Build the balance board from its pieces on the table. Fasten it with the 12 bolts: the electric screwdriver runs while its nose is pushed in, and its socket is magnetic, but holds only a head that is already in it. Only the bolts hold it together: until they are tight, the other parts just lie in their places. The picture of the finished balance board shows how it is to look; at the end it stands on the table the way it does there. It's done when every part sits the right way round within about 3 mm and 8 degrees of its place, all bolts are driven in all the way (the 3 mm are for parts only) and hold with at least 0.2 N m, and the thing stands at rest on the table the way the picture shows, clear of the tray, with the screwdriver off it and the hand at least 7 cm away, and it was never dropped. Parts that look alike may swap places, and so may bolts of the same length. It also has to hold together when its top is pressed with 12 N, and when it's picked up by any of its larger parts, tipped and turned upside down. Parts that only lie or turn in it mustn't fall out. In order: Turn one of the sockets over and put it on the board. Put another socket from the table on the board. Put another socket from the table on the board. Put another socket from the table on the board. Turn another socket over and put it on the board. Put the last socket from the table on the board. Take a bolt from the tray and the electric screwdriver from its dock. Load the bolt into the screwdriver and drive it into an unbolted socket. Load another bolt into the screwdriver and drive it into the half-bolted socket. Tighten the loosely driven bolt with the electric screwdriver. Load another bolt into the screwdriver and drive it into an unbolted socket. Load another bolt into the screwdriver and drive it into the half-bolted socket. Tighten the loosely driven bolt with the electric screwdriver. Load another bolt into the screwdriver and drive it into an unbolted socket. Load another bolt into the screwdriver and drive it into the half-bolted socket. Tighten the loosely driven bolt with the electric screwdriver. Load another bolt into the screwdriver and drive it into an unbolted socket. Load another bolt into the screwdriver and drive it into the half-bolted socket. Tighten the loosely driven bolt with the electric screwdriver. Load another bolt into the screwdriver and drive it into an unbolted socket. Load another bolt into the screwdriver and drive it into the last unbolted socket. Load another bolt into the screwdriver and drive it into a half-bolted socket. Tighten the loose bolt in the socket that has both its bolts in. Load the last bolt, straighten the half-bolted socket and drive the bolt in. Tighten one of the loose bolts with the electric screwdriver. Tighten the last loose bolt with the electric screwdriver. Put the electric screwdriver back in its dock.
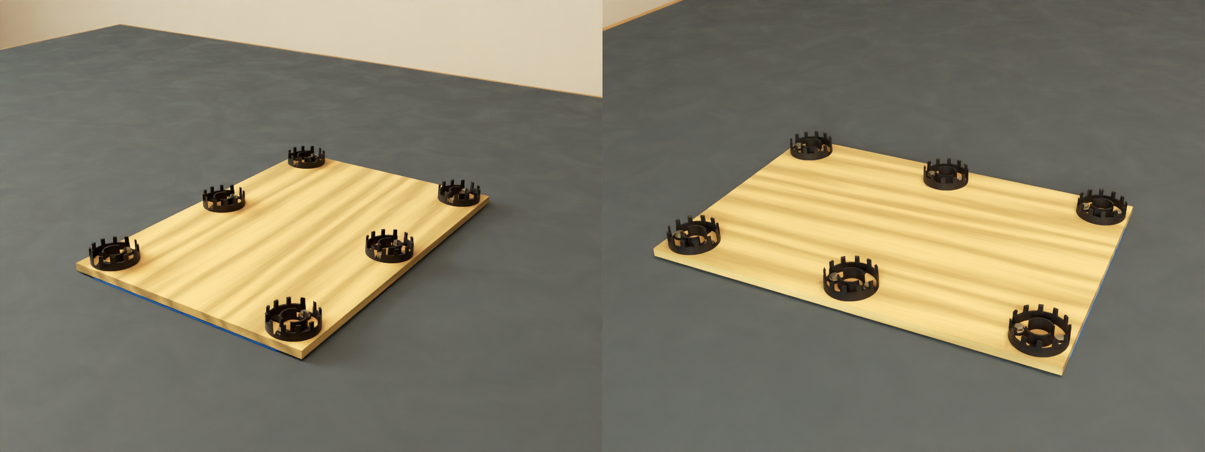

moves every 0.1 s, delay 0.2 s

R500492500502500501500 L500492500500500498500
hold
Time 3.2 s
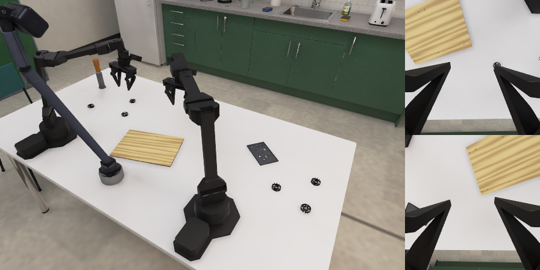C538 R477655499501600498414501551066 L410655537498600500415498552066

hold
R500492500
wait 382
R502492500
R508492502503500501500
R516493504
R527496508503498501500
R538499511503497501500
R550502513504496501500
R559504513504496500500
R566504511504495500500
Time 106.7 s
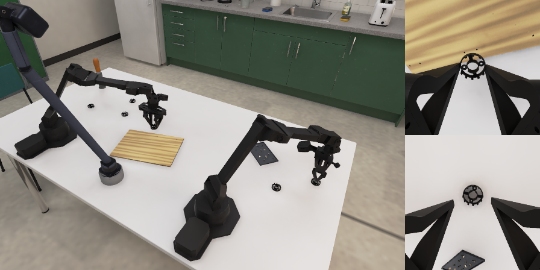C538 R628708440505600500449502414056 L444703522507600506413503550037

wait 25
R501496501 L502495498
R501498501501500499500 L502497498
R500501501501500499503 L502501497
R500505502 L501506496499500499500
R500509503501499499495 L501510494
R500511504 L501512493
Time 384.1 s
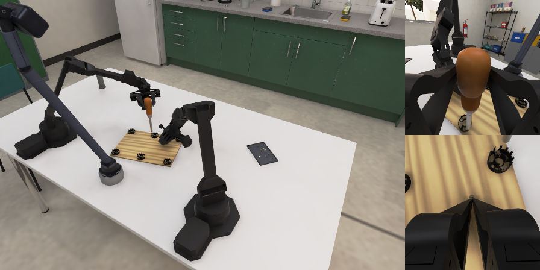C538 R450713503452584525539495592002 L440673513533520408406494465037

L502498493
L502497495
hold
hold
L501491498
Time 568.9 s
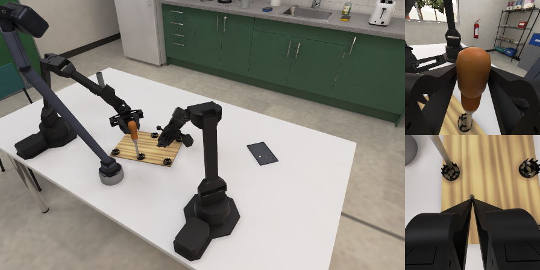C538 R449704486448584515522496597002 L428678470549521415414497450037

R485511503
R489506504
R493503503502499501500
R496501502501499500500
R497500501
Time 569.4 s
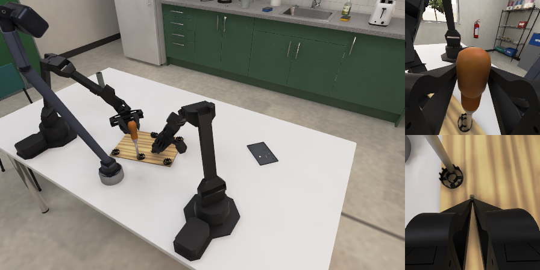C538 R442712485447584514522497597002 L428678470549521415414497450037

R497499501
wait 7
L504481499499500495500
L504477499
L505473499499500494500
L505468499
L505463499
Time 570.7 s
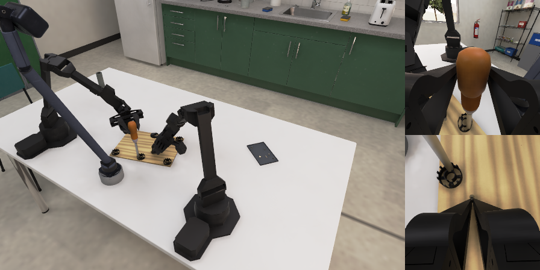C538 R442714485448584514522497598002 L428678470548521415413497450037

L504457499
L504453500497499493500
L504457500
L504463500
hold
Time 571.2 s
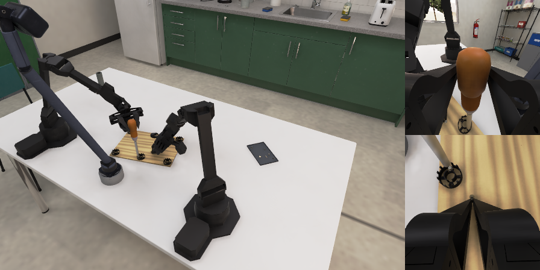C538 R442714485448584514522497598002 L429674470548521415413497450037

hold
hold
hold
hold
hold
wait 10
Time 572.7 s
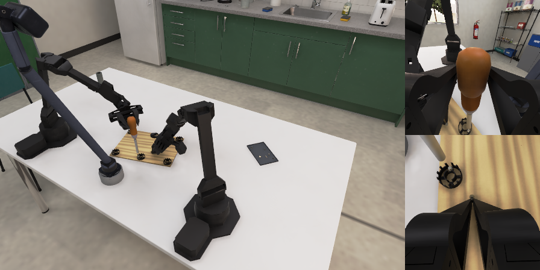C538 R442714485448584514522497598002 L429671470549521415414497450037

hold
hold
hold
hold
hold
hold
hold
hold
hold
hold
hold
hold
hold
hold
R498499500
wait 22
R499495501 L502473501
R500488504502500501500 L502469503498500494500
R501480506503501502500 L502463507497500493500
R501471508503501504500 L502455513496501492500
R499463510504501507500 L501447520495502492500
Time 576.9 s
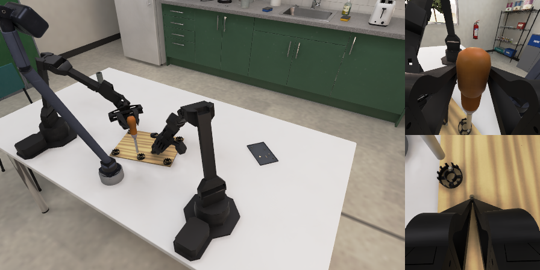C538 R442713485448584514522497598002 L429670470549521415414497450037

R496459510504501511500 L498440527494504491500
R490460512503501514500 L495434533493506491500
R485466515502501518500 L492431537493507490500
R481468520503502521500 L493432540494509492500
R480468526505503524500 L495436540496510494500
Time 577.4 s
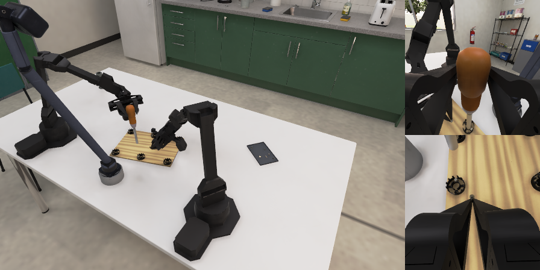C538 R441705486439578513522500598002 L428657480544513411411496455037

R483468531506505524500 L500439539498511495500
R486465536508507524500 L505442538501511497500
R490462540509509524500 L509450536503511498500
R494461544511510523500 L511458534505510499500
R497462546512511521500 L511468529506508499500
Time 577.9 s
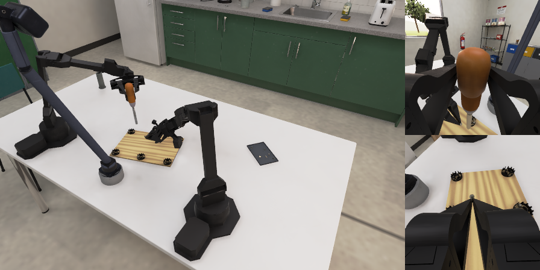C538 R435695495420556521526500597002 L428639495531511406405495468037

R499464546513512519500 L511479524506506499500
R497467541512511516500 L509489518505504499500
R492470535510509513500 L506499512503503499500
R488475528508507510500 L502502508
R485480522506505507500 L500501505
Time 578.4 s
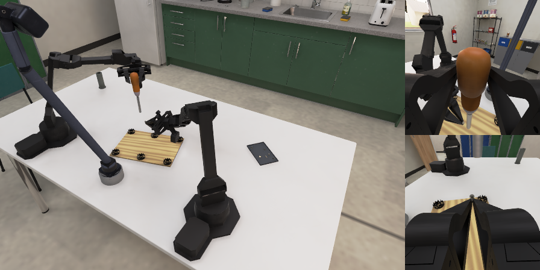C538 R433686509414533539539494592002 L432636504522519404403494476037

R482484514 L499497503
R483487509503501504500
R486488506
R491489505
hold
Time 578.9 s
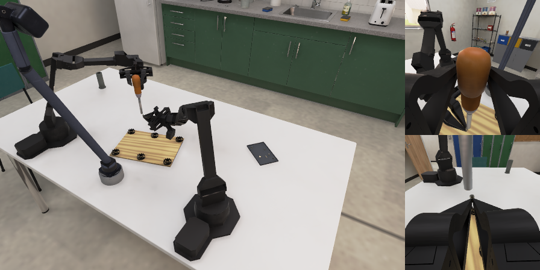C538 R429683515414527544544493590002 L433639505521520404403494477037

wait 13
R496489502502500501500
hold
hold
hold
hold
hold
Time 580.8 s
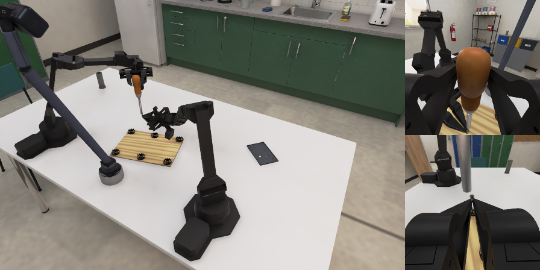C538 R429683515414527544544493590002 L433639505521520404403494477037

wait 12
L499491502
L499493504
L499494505
L500494507
L499494506
L498494504
L498493502
L497493501
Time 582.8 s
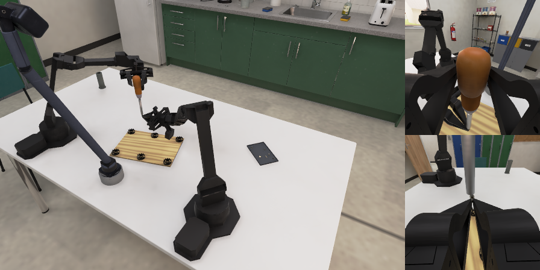C538 R429683515414527544544493590002 L433640506521520404403494477037

L498493500
hold
hold
hold
L498491501
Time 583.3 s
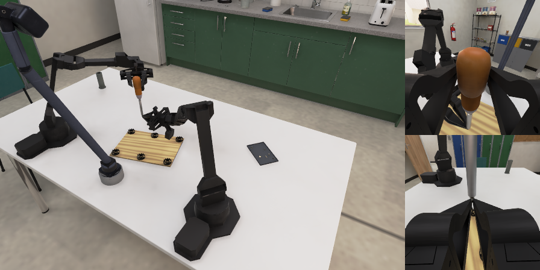C538 R429683515414527544544493590002 L433641506521520404403494477037

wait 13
L498489501500497497500
L497488501500494496500
L497487502501489496500
L497486502501485495500
L499486501501481495500
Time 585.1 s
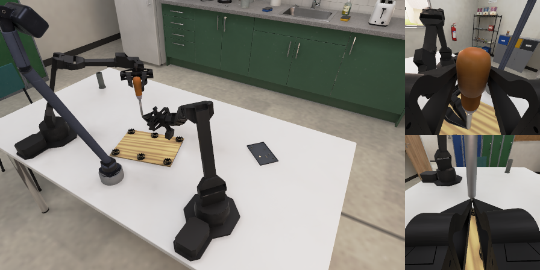C538 R429684515415528544544493590002 L433642506524520405404493474037

L499486500501479495500
L499487500501478495500
L499487500501478495500
L499487501501478495500
L499487501501478495500
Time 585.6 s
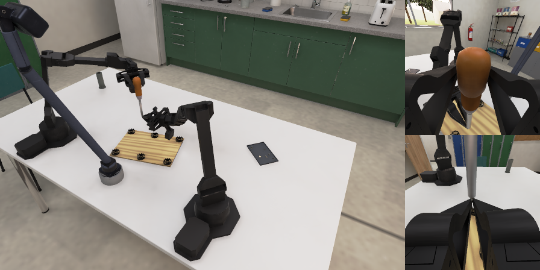C538 R428684515415528544544493590002 L434642507548520414413495451037

L499487502501478495500
L499487502500478495500
L499485503500477495500
L499485504500477495500
L499485504501477494500
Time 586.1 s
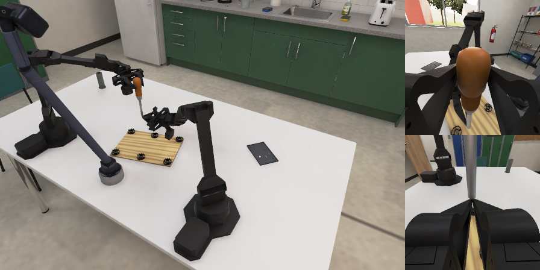C538 R428684515415528544544493590001 L435643508571520432431497427037

L498485504501478494500
L498485504501478495500
L497486504500479496500
L496487504500483497500
L496488503500488497500
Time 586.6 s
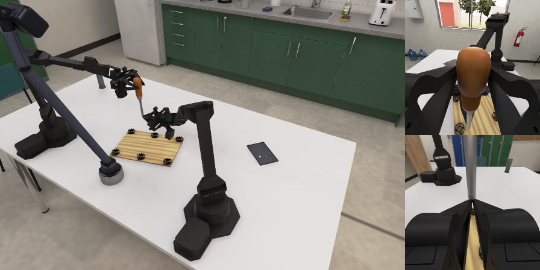C538 R429684515415528544544493589002 L436642510588519457456500410037

hold
L496488502500496497500
hold
hold
hold
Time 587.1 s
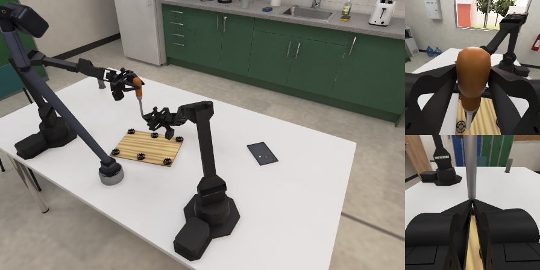C538 R429684515415528544544493590001 L436642511593519469469500405037

hold
hold
hold
hold
hold
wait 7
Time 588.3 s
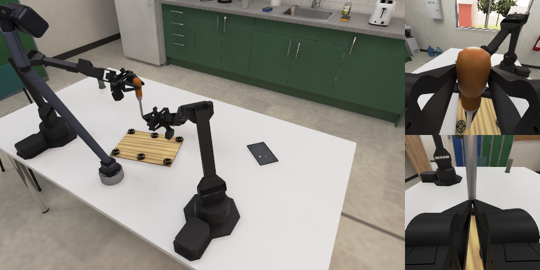C538 R428684515415528544544493590001 L435642511593519470469500405037

hold
hold
hold
hold
hold
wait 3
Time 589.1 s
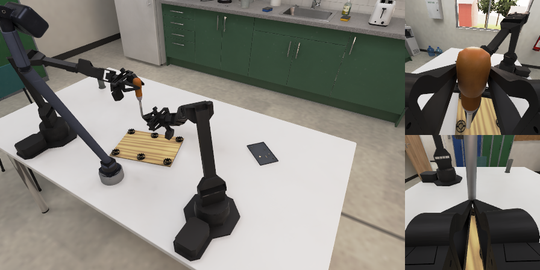C538 R428684515415528544544493590001 L435642511593519470469500405037

hold
hold
hold
hold
hold
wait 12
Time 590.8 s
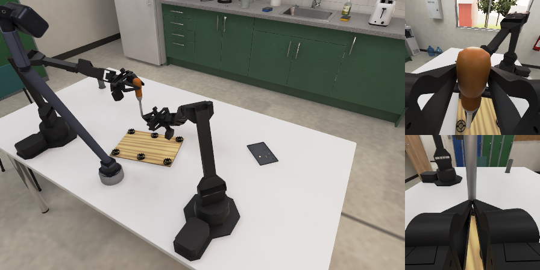C538 R428684515414528544544493590001 L435642511593519470469500405037

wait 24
R497486502503500502515
hold
hold
hold
R497486501503499502500
hold
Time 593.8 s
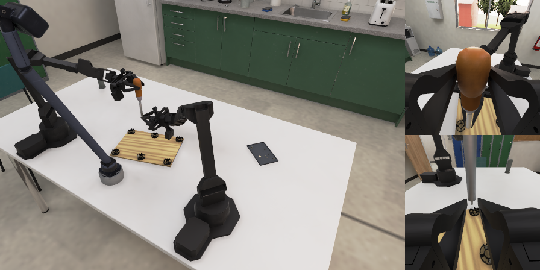C538 R428684515415527544544494589016 L435643511593519470469500405037

R499486501
R504484499
R510483498504500501500
R519484496
R530484495505500499500 L499486500
R541486496506499497500 L502486496500502496500
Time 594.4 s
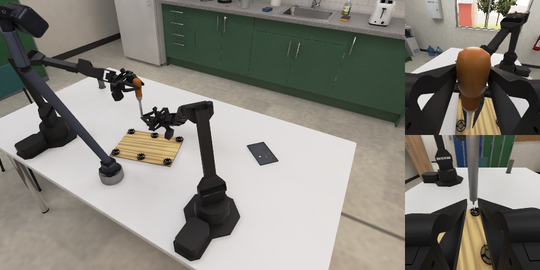C538 R429684514414528543543494590016 L435643511593519470469500405037

R550488498506498494503 L506487489500505496500
R557490504508496490500 L509491478500509496500
R562492509509495486496 L511495467500513496500
R567497511509494483500 L510499454501518496500
R570499511508494480500 L509503446500521496500
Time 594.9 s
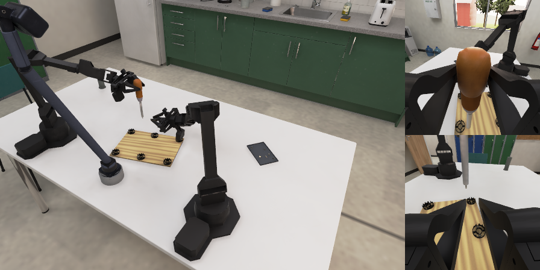C538 R443685513415532542540488591019 L436644510592519467466500406037

R573501510507494479500 L508506441500523496500
R575502507506495478500 L507509438499524497500
R576502505504496478500 L505510437499525497500
R577502504503497478503 L502511438499524497500
R577501501502498479500 L499512443498523496500
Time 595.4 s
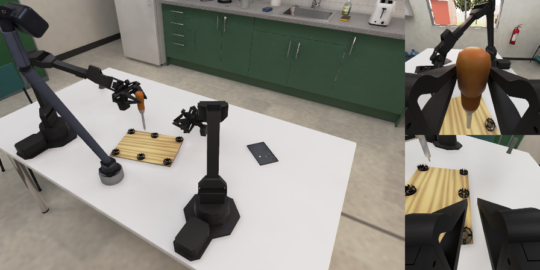C538 R473693515424554536526474593015 L439653489579521442441500419037

R577500498501499479494 L496514451498520496500
R576498495500500479500 L494517462497516498500
R576496493499500479500 L494517474497511499500
R576493492499500479500 L497513487497507498500
R577492491498501479500 L499508496
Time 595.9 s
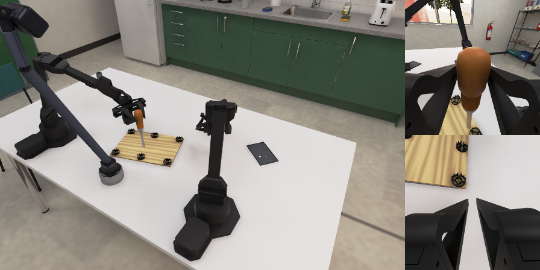C538 R499699512440573532517472595012 L438664471561521424422499437037

R578492489497502479500 L499503501
R578491486497503479503 L500500503
R577490481496503480500
R575488477496503480495
R574485474495504480500
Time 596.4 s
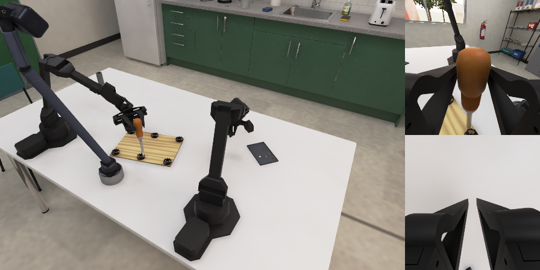C538 R528702506461589525510477597015 L436671467556521420418498443037

R573484472495504480500 L501490502
R573482469494505480500
R572484468494505481500
R566489470493505482500
R558497473493505485500
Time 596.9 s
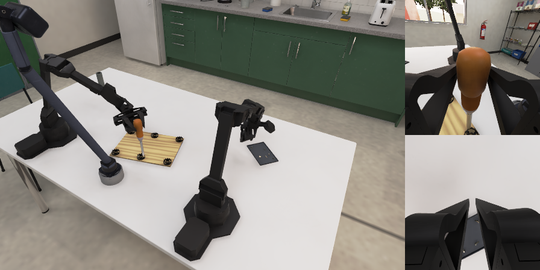C538 R557703493487598513509488599009 L436672468556521420418498442037

R544506476494504489500
R532514480496503492500
R520519488498502495500
R511520493499501497500
R505517498
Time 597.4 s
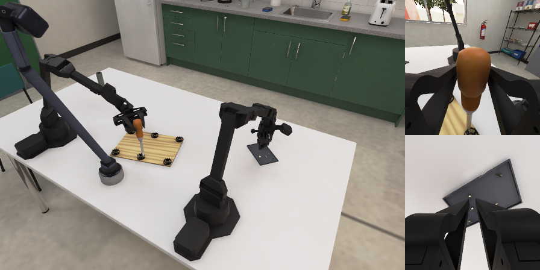C538 R574705483502600504513496599009 L436672468556521420418498442037

R503511500
hold
R502501500
hold
hold
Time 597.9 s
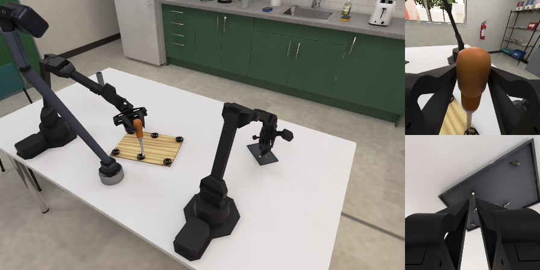C538 R577712481504600503513497599009 L436672468556521420418497442037

hold
hold
hold
hold
hold
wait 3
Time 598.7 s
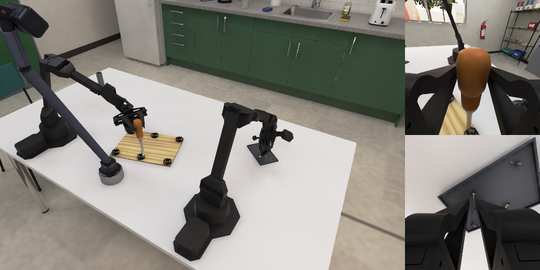C538 R577712481504600503513497599009 L436673468556521420418497442037

hold
hold
hold
hold
hold
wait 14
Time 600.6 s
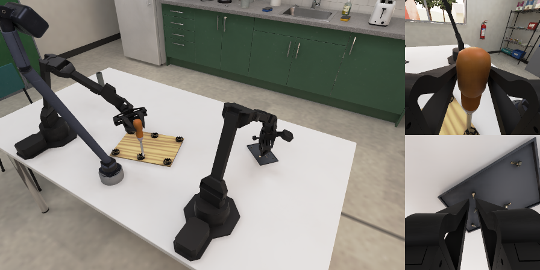C538 R577712481504600503513497599009 L436673468556521420418497442037

hold
hold
hold
hold
hold
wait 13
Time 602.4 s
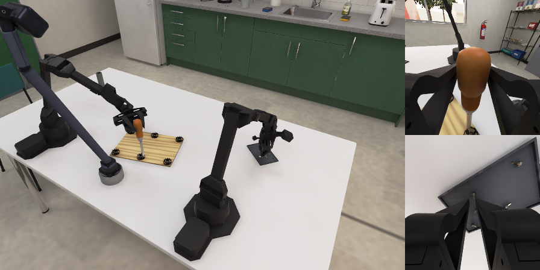C538 R577713481504600502513497599009 L436673468556521420418497442037

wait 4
L502488502
L501490503
L500492505
L500494506
R502499503 L499496506
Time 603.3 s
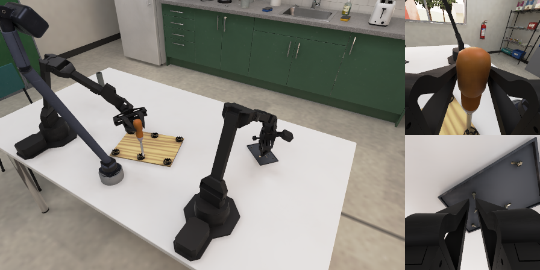C538 R577713481504600502513497599009 L436673468556521420418498442037

R501503505 L499497504
R501506506 L498497502
R501505505 L499496501
R500502505 L500494501
R500500505 L501493501
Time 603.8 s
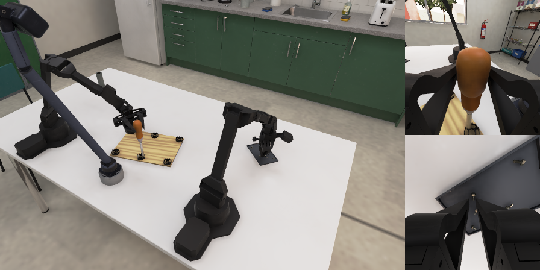C538 R577715481504600502513497599009 L435675469556521420418498442037

R499500504 L501493501
hold
L501493501
hold
hold
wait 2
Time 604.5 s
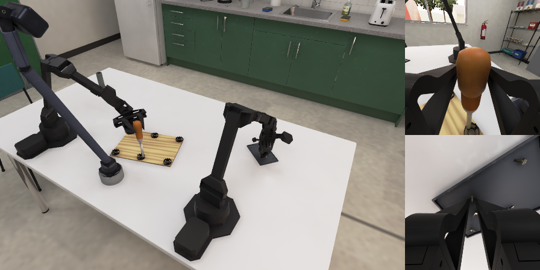C538 R577716481504600503513497599009 L435676469556520420418498442037

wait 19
L504488501
L507484501
L508482502
L508481502
L508481503
